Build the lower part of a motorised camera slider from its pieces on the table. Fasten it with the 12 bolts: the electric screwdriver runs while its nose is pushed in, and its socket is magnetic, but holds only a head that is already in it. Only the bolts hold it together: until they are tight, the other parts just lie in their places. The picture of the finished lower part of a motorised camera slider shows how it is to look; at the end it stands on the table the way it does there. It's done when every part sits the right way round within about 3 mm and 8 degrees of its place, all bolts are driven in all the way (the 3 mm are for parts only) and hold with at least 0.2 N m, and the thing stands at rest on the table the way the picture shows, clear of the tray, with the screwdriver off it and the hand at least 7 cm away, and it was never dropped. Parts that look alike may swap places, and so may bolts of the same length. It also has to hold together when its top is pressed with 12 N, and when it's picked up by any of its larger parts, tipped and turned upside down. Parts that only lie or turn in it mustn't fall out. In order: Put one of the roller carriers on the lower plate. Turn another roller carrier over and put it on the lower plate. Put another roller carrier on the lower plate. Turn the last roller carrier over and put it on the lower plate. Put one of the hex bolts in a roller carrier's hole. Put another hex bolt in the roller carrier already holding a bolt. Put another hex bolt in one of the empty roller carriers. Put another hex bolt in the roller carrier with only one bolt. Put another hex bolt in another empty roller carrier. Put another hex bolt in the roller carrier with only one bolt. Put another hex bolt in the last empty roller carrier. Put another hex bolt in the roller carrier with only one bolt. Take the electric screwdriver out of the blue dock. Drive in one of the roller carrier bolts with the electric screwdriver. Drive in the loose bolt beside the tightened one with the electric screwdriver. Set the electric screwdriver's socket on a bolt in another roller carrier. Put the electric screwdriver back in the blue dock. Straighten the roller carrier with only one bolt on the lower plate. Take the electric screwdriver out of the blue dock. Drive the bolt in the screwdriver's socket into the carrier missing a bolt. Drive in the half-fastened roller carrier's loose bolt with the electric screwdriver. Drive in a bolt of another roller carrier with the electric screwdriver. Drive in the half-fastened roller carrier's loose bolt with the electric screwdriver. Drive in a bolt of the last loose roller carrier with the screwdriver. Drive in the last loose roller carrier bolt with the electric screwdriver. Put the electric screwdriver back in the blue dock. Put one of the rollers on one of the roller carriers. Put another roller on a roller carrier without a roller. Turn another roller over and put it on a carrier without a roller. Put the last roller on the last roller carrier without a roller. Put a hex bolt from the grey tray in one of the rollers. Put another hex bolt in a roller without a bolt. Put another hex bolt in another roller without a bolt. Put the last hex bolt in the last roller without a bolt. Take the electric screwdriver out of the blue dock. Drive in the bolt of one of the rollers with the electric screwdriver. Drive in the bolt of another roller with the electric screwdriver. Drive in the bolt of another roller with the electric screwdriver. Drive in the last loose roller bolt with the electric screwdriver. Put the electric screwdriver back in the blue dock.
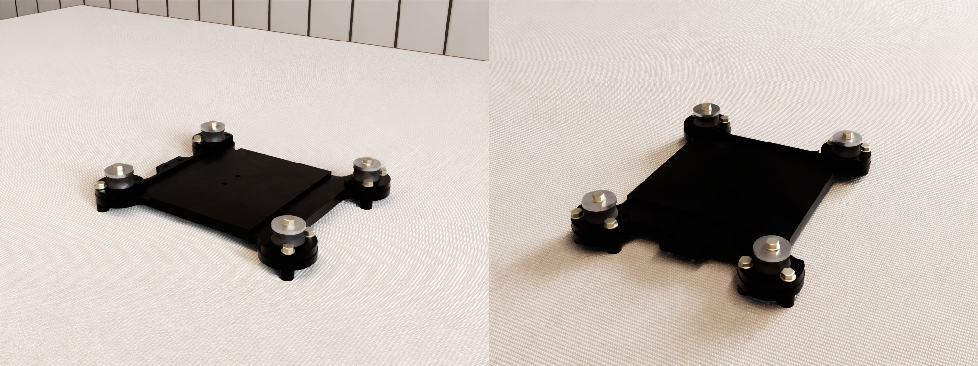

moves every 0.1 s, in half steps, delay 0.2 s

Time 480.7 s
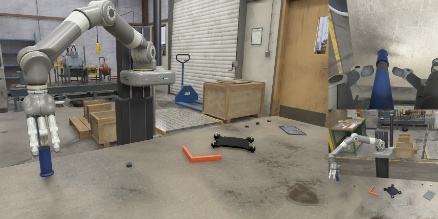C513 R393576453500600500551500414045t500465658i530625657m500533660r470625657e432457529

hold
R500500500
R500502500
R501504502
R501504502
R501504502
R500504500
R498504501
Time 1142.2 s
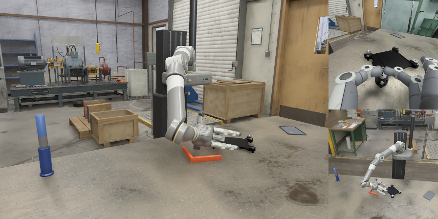C513 R561593519570529565569493428001t500486658i530605671m500510660r470605671e515514553

R500510500
hold
hold
hold
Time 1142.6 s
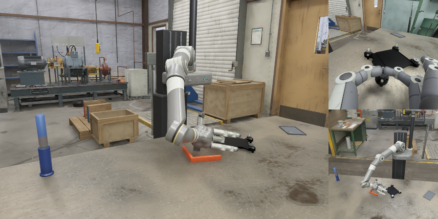C513 R561595519570529565569493428001t500486658i530605671m500510660r470605671e515516553

Rt500503499m500496498
hold
Rt500501500m500498499
Rt500500499m500499500
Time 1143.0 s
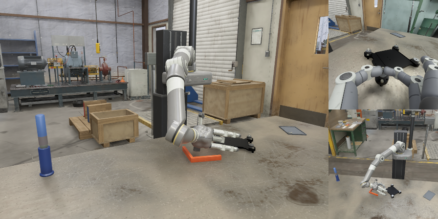C513 R561595519570529565569493428001t500486658i530605671m500510660r470605671e515516553

Rt500498500m500501500
Rt500497500m500503500
Rt500495500m500505500
Rt500497500i500508495m500506500r500508495
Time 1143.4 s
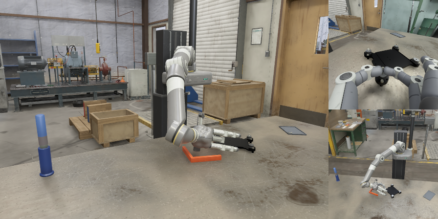C513 R561595519570529565569493428002t500485658i530605671m500511660r470605671e515516553

Rt500498500i500513492m500504500r500513491
Ri500514491r500515490
Ri500511491r500512491
Ri500506494r500507494
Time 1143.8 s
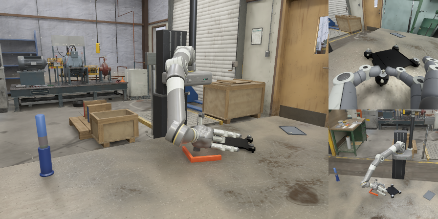C513 R561595519570529565569493428011t500482658i530612667m500516660r470611667e515516553

Ri500505496r500504497
hold
Ri500505496
Ri500505496
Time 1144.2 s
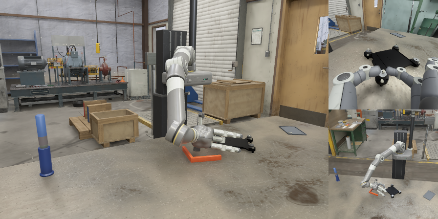C513 R561595519570529565569493428012t500482658i530620661m500517660r470624658e515516553

Ri500503497
hold
hold
Ri500503497
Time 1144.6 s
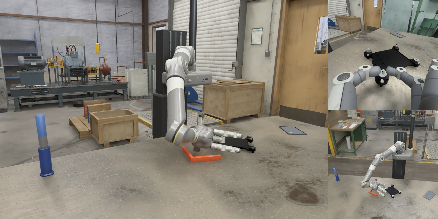C513 R561595519570529565569493428012t500482658i530623658m500517660r470624657e515516553

hold
hold
hold
hold
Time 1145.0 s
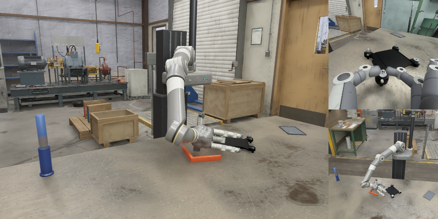C513 R561595519570529565569493428012t500482658i530622660m500517660r470624657e515516553

hold
hold
hold
hold
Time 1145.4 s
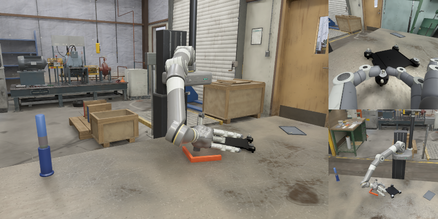C513 R561595519570529565569493428012t500482658i530622660m500517660r470624657e515516553

hold
hold
hold
hold
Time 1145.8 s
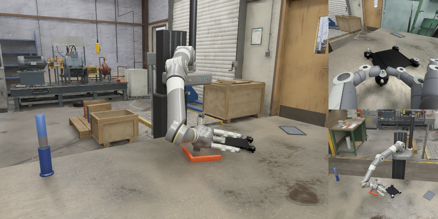C513 R561595519570529565569493428012t500482658i530622660m500517660r470624657e515516553

hold
hold
hold
hold
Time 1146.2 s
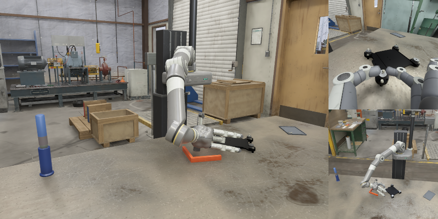C513 R561595519570529565569493428012t500482658i530622660m500517660r470624657e515516553

hold
hold
hold
hold
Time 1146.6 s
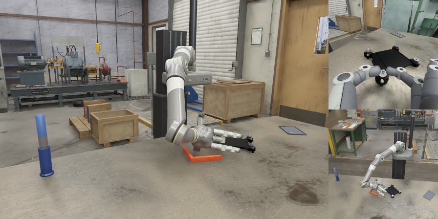C513 R561595519570529565569493428012t500482658i530622660m500517660r470624657e515516553

hold
hold
hold
hold
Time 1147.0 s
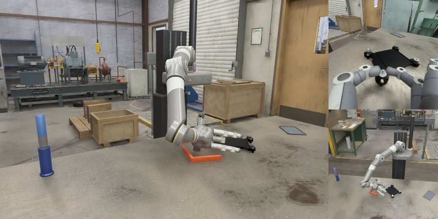C513 R561595519570529565569493428012t500482658i530622660m500517660r470624657e515516553

hold
hold
hold
hold
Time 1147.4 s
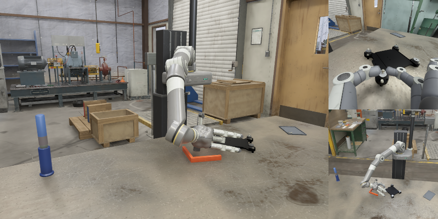C513 R561595519570529565569493428012t500482658i530622660m500517660r470624657e515516553

hold
hold
hold
hold
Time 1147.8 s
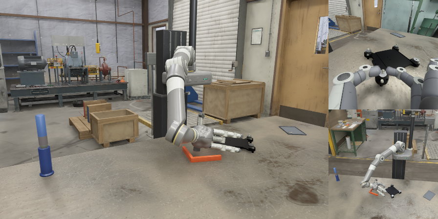C513 R561595519570529565569493428012t500482658i530622660m500517660r470624657e515516553

hold
hold
hold
hold
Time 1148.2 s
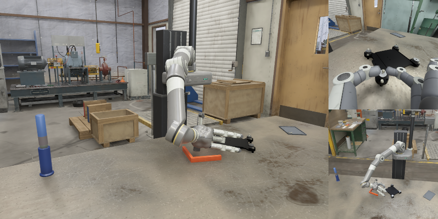C513 R561595519570529565569493428012t500482658i530622660m500517660r470624657e515516553

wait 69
R500498500
R500486500
R501472502
R514468507497504503500
R527470514494512505500
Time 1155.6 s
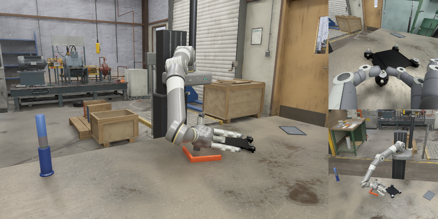C513 R561593519570529565569493428012t500482658i530622660m500517660r470624657e515512553

R534470518491516508500
R542476522491518511500
R552482524489522515500
R556484529487524516500t500502500i500503497m500498500
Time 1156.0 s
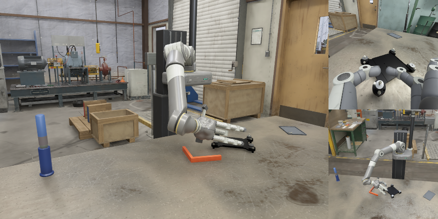C513 R568586522574535557563493423012t500482658i530622660m500517660r470624657e514490553

R561482532486528517500t500502499i500502498m500497498r500499501
R569482536486532520500t500504498i500499501m500494497r500496504
R580484539488534523500t500505497i500495504m500491495r500493506e552386540
R587486544488538526500t500504498i500492506m500494497r500491507
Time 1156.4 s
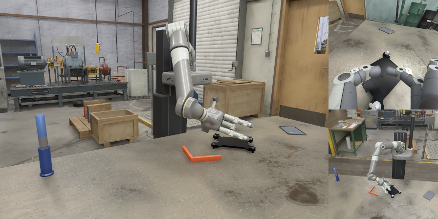C513 R581583528579549538547492412008t500483657i530621660m500515659r470624658e519465559

R587488544488538526500t500498502i500505495m500503503r500504496
R579492541491534526500t500497502i500508493m500506504r500510492
R575496536492532525500r500513489
R568496531494528521500r500507494e542456535
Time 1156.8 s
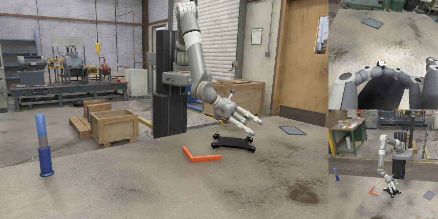C513 R600581536575566512523491403002t500485657i530618662m500511658r470615665e532445568

R559498529497524518500
R555498524497524518500
R555498524497522518500
R555498524499522517500
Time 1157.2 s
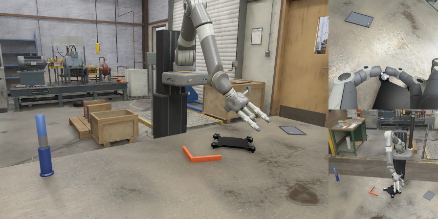C513 R614581543564577495503491400007t500483657i530624657m500514660r470625656e542437575

R553500523500522516500
R553500523501522517500
R555498522500522518500
R558496522500524518500
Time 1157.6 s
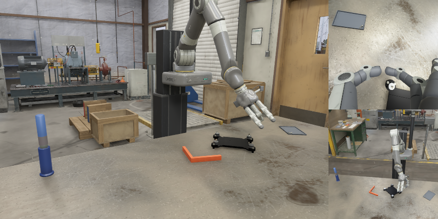C513 R624581547553584486489491401008t500483657i530624657m500514660r470625657e554433581

R561498522501524517500
R569502526503528519500
R575506530505530522500
R585512536508532525500e571532529
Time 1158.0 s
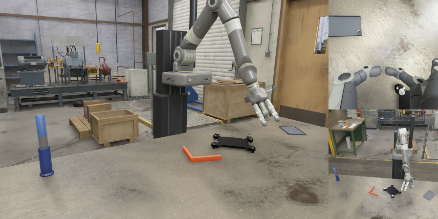C513 R637582553536591479471490405008t500483657i530624657m500514660r470625657e578432597

R589520535509536526500e567552501
R592528535511538525500e561572480
R590534532511536522500e557590465
R581536531512534521500e551600462
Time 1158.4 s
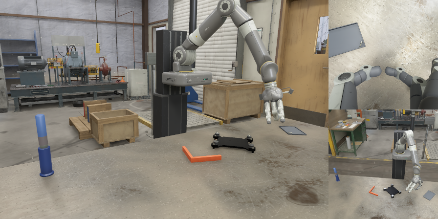C513 R653585560516597479451489413008t500483657i530624657m500514660r470625657e589438599

R572532526513530518500e545602467
R554526520509522514500e535586476
R533516514506514508500
R515506506503506503500
